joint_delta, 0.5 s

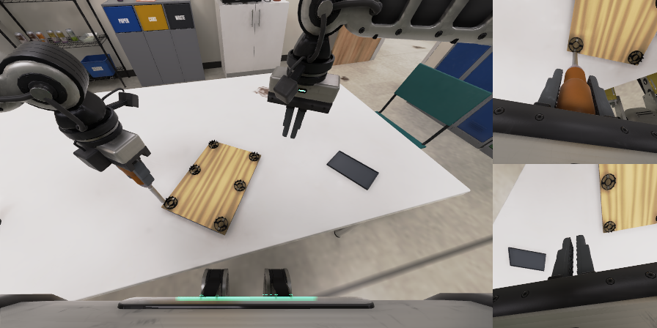R joints 108 33 -97 107 -75 88 -87, 401 -99 232, 0 0 -100, 34 94 0, 7. L joints 119 65 -118 133 -81 81 41, 317 234 178, -1 0 -100, -40 -92 0, 37. Torso joints 372. Base. Head 0 52. Camera 115 0 478, 62 0 -79, 0 -100 0

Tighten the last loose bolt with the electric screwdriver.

R498501499502498498501501 L475461484464481465500490 T502 E500499
